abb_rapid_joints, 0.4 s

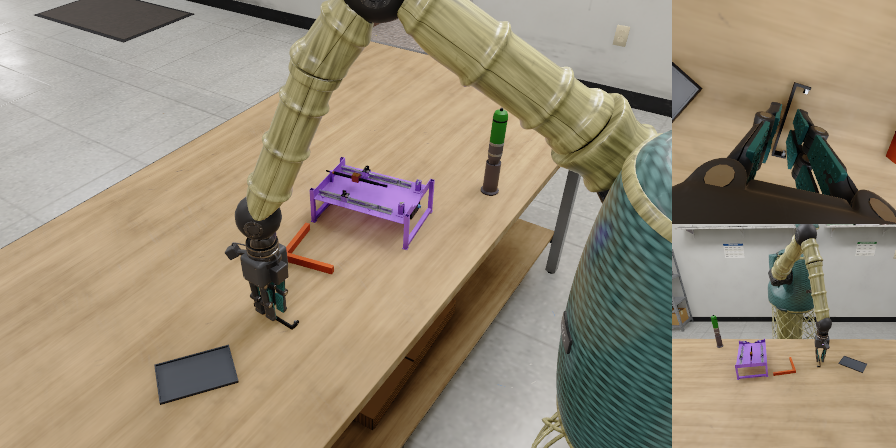R joints 129 2 0 106 -4 -23 33, 716 -238 36, 0 -1 -100, -51 -86 1, 19. Torso joints 607. Base. Camera 414 646 946, 14 -78 -61, -99 -15 -3
MoveAbsJ [129.1,2.2,0.2,106.3,-4.2,-23.2,32.7], vmax, fine, tool0;
g_MoveTo 19.0;
Set_torso [606.9];
Set_base [0.0,0.0,0.0];

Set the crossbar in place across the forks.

MoveAbsJ [127.7,2.1,0.2,105.8,-4.0,-21.9,32.7], vmax, fine, tool0;
